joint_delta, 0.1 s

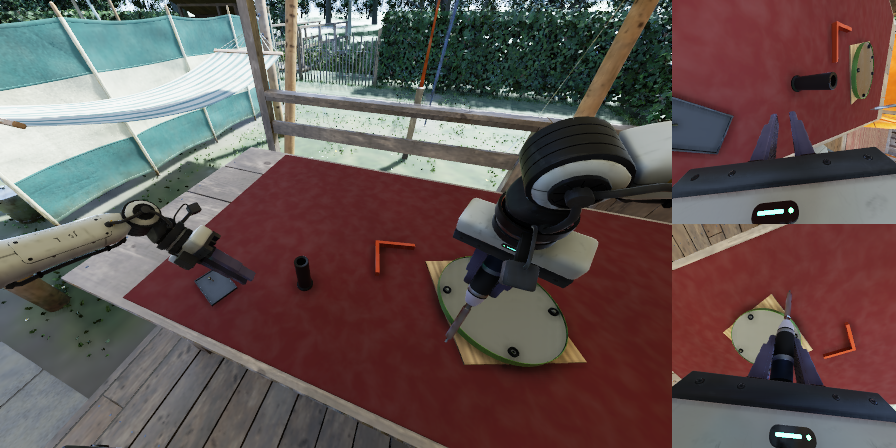R joints 126 45 -119 127 -84 83 -67, 391 -230 249, 17 -21 -96, 62 78 -6, 31. L joints 61 66 -80 84 -57 64 2, 457 273 91, 1 -65 -76, -1 -76 65, 22. Torso joints 382. Base. Camera 153 8 595, 72 7 -69, 9 -100 0

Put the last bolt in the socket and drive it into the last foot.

R515512462493504553643469 L560500464500409530715500 B500500500
